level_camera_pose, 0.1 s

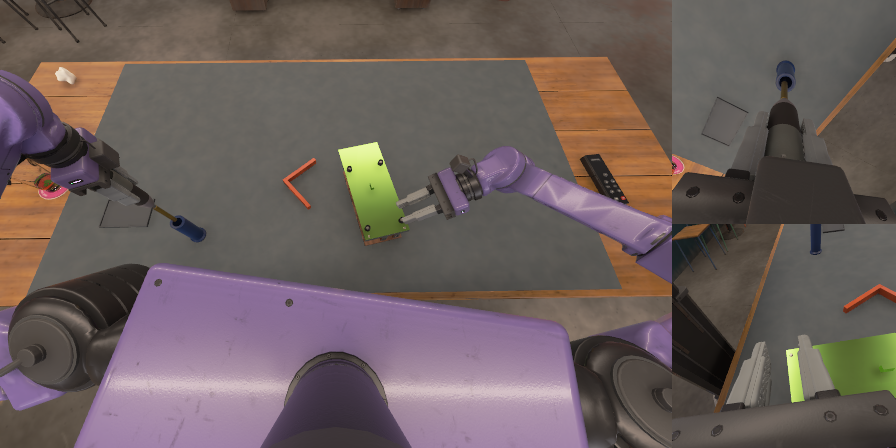R 160 518 232, -85 49 -21, -24 0 97, 30. L -421 439 244, 0 100 0, 37 0 -93, 33. Base. Camera 715, 0 93 36, 100 0 0
R540629308415549479476500597030 L395610311500600500537500407033 B500500500

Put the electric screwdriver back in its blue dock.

L394618311499600500537500407023
